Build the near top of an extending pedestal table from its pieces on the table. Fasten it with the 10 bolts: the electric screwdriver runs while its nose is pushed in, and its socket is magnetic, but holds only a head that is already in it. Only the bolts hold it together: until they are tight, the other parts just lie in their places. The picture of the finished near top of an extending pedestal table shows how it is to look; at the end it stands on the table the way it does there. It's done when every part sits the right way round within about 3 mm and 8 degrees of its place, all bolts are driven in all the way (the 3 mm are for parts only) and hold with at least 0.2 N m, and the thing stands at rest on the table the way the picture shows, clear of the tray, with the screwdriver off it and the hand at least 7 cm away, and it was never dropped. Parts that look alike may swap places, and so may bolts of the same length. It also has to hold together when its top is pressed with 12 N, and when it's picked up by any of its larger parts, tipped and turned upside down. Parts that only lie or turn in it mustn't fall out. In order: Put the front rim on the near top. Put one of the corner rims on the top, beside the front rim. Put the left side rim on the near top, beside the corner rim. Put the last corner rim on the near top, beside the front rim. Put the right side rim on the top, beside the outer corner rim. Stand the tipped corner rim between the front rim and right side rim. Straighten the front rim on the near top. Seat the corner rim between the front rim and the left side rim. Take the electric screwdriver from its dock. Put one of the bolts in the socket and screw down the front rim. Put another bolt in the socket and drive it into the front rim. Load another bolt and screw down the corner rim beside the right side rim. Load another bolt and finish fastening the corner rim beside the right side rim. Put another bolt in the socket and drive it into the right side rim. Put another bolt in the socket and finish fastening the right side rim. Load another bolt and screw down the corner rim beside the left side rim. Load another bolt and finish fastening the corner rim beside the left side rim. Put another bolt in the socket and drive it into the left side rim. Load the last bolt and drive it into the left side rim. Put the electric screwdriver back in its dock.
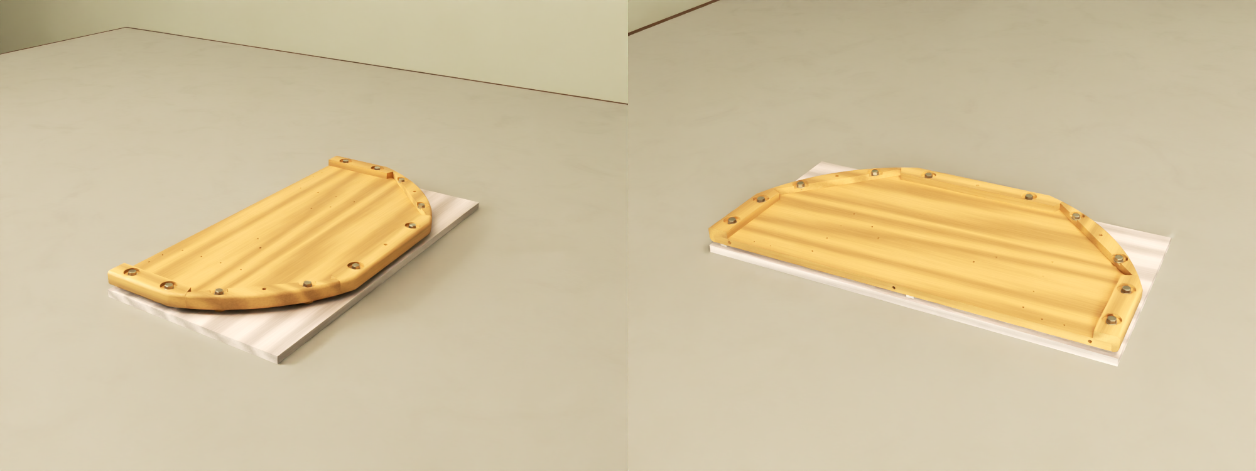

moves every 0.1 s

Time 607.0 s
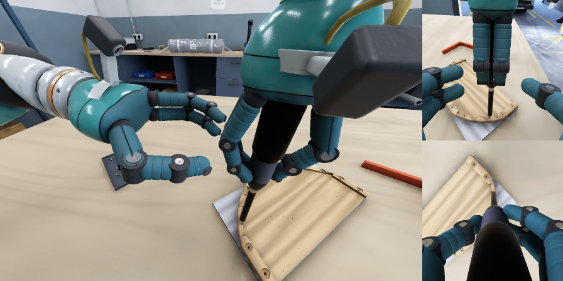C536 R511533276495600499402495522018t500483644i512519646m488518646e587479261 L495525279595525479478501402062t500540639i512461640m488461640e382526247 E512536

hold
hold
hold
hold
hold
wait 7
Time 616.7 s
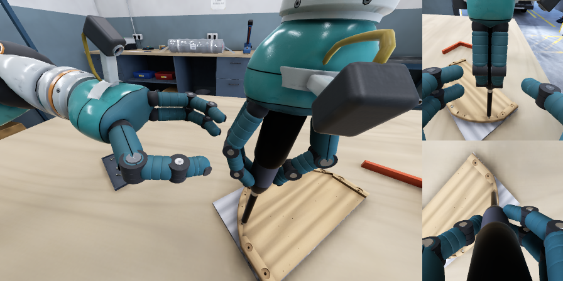C536 R512535276495600499402495522018t500483644i512519646m488518646e588480261 L495525279595525479478501402062t500540639i512461640m488461640e382526247 E512536

R499498499
hold
R499498500 L500500500
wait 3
R500500500
hold
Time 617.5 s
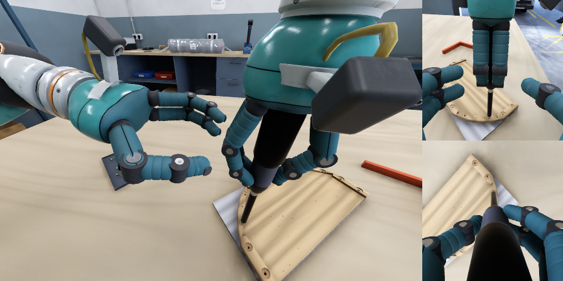C536 R512535276495600499402495522018t500483644i512519646m488518646e588480261 L495525279595525479478501402062t500540639i512461640m488461640e382526247 E512536

R500501500
R499501500
hold
hold
hold
hold
hold
hold
hold
hold
Rt500528485
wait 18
R501500500
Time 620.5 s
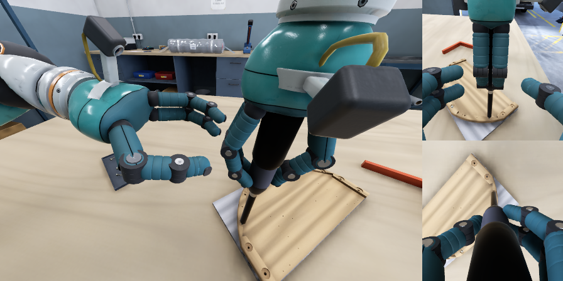C536 R512536276495600499402495522018t500483644i512519646m488517646e588480261 L495525279595525479478501402062t500540639i512461640m488461640e382526247 E512536

hold
R501501500
hold
R500501500
R500501500
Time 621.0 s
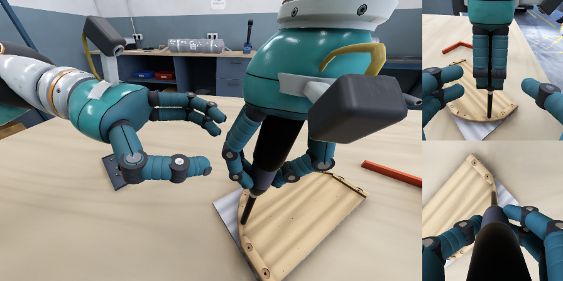C536 R512536276495600499402495522018t500483644i512519646m488518646e588481260 L495525279595525479478501402062t500540639i512461640m488461640e382526247 E512536

R500501500
hold
R501500500
R501500499
R500500499
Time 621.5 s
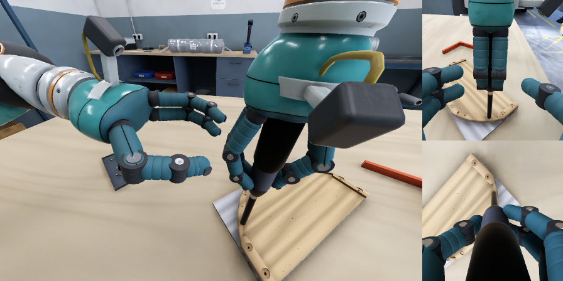C536 R512537276495600499402495522018t500483644i512519646m488518646e588481260 L495525279595525479478501402062t500540639i512461640m488461640e382526247 E512536

hold
hold
hold
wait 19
Rt500526486i500476490m500480491 L501500500
Rt500522489i500479492m500483493 L505501500499500498500
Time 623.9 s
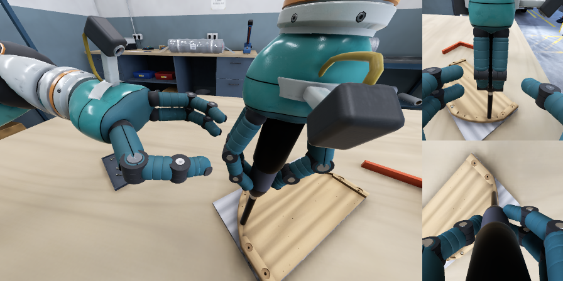C536 R512537276495600499402495522018t500483644i512519646m488518646e588481260 L496525279595525479478501402062t500540639i512461640m488461640e382526247 E512536

Rt500520491i500482493m500485494 L511501499499500496500i500500499
R500500500t500518492i500483494m500487495 L519502497499500494500
Rt500516494i500484495m500488496 L524503496498500492500t500498499i500501500m500501500
Rt500515494 L525504495498500491500t500499499i500500499m500501499
Ri500485494m500489496 L524503494498499491500t500497496i500505493m500505493
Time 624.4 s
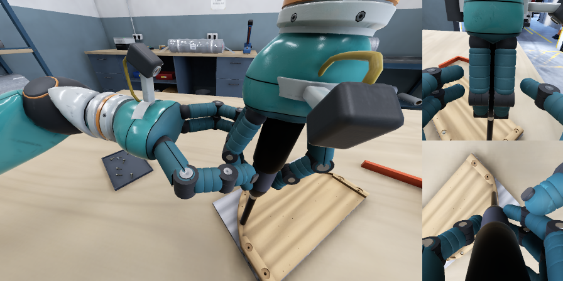C536 R512537276495600499402495522019t500482645i512519646m488518646e588481260 L507526277597510478478500402060t500539638i512462639m488462639e392534245 E512536

R500501500t500514494i500486495 L522502495498499492500t500496494
Rm500490497 L519500496499500494500t500492492i500505493m500504493
L514500498499500495500t500493494i500504496m500504496
Rt500514495 L509500499t500500498i500505498m500505498
L504500500500500499500t500502499
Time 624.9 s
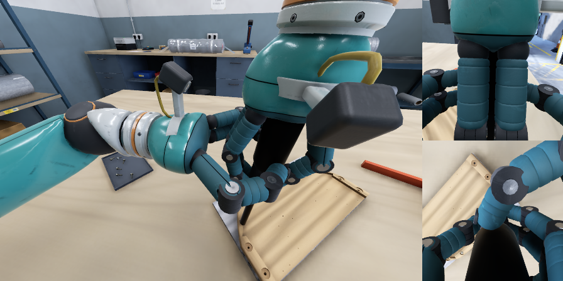C536 R512537276495600499402495522019t500482645i512519646m488518646e588481260 L515526275598501479479500402045t500531629i512469631m488469631e400540242 E512536

Rm500491497 L501500500t500501500
Ri500487496 Lt500498500
Lt500496500i500505500m500505500
Rt500513495 Lm500505500
Lt500494500i500505500m500505500
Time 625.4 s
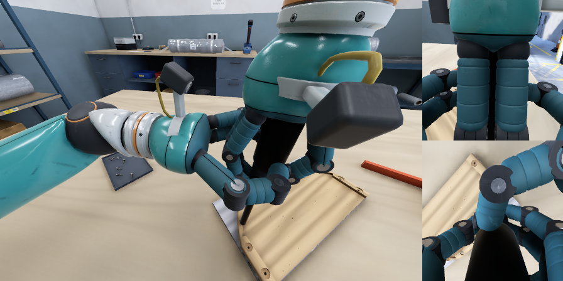C536 R512537276495600499402495522020t500482645i512519646m488518646e588481260 L515526275598501479479500402038t500530629i512475631m488475631e401540242 E512536

Li500505500m500505500
Lt500496500i500505500m500505500
Lt500497500i500505500m500505500
Lt500501500i500501500m500501500
Lt500497498i500503498m500503498
Lt500493497i500505497m500505497
Lt500491495i500507496m500507496
Lt500492496
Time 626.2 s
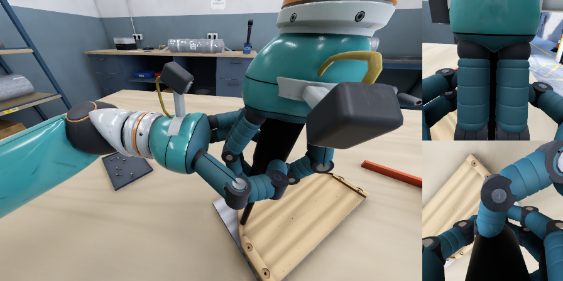C536 R512537276495600499402495522020t500482645i512520646m488518646e588481260 L515526275598501478478500402029t500525629i512479630m488479630e401540242 E512536

Lt500491496i500508497m500508497
Lt500491497
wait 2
L499500500
R501502500 L499501501
R501503500 L499502501
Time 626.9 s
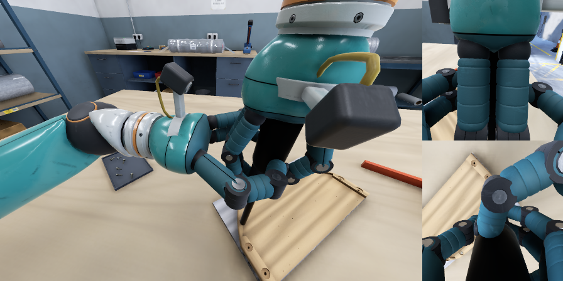C536 R512537276495600499402495521020t500482645i512520646m488518646e588481260 L515527275598501478478500402028t500525629i512479630m488480630e401540242 E512536

R501504500 L499502501
L499502500
L499502501
R501503500
hold
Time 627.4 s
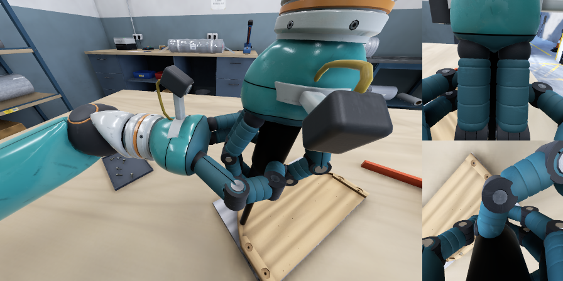C536 R512538276495600499402495521020t500482645i512520646m488518646e588482260 L515527276598501478478500402028t500525629i512479630m488480630e401540242 E512536

L499501501
L499501501
R501503500
L499501501
R502503500
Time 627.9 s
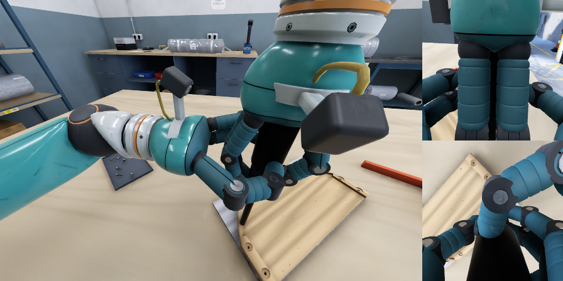C536 R512538276495600499402495521020t500482645i512520646m488518646e588482260 L515527276598501478478500402028t500525629i512479630m488480630e401540242 E512536

L500501501
hold
L499502500
hold
R502503500
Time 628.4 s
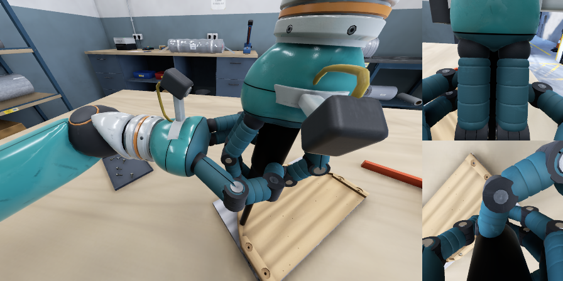C536 R512538276495600499402495521020t500482645i512520646m488518646e588482260 L515528276598501479479500402028t500525629i512479630m488480630e401540242 E512536

hold
L500501501
R501502500500501499500
hold
R501503500
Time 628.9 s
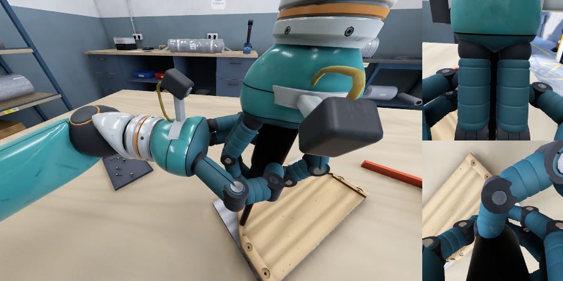C536 R512538276495600499403495522020t500482645i512520646m488518646e588482260 L515528276598501478478500402028t500525629i512480630m488480630e401540242 E512536

L500501500
L500502500
R501503500
R501503500
L499502501
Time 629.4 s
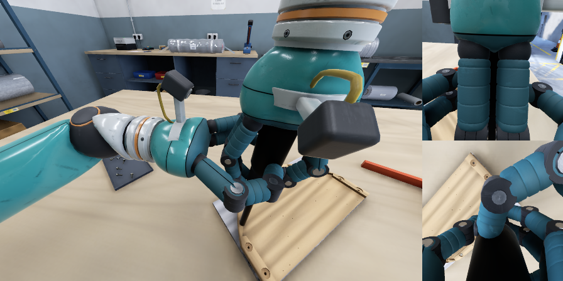C536 R512539276495600499403495522020t500482645i512520646m488518646e588482260 L515528276598501479478500402028t500525629i512480630m488480630e401540242 E512536

hold
R501503500
hold
R502503500
hold
